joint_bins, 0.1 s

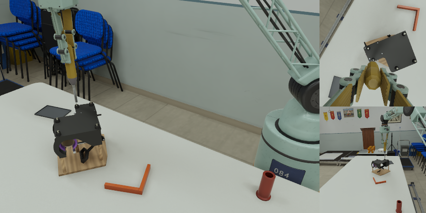R joints 58 38 62 1 81 8, 506 -767 1145, 0 1 -100, 92 40 0, 31. Torso joints 6. Base. Camera 1096 10 1461, -73 -47 -49, -55 83 2

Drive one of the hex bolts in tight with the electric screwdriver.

128 128 128 128 127 128 0 128 128 128 128
